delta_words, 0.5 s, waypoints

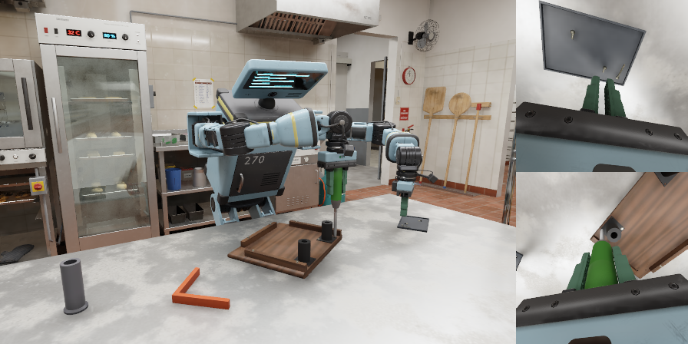R 240 246 976, 1 100 -1, -93 0 -37, 33. L 529 373 1136, 0 100 0, -50 0 -87, 10. Base. Camera 421, 0 19 98, 100 1 0

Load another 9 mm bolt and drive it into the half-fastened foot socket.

R left 1 down 2 near 1 tipaway 0 close 10 L right 0 B500500500
